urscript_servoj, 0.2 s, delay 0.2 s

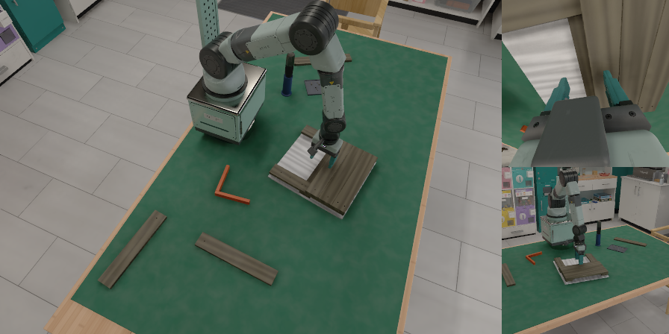R joints 11 49 8 119 -27 14 -59, 406 -61 63, 1 0 -100, 98 -19 1, 66. Camera 463 -848 1108, -23 51 -83, 91 41 0
servoj([0.1914, 0.8545, 0.1410, 2.0732, -0.4737, 0.2390, -1.0217])
rq_move(76)

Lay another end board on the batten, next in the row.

servoj([0.3020, 0.7473, 0.1268, 2.1485, -0.4355, 0.2804, -1.0060])
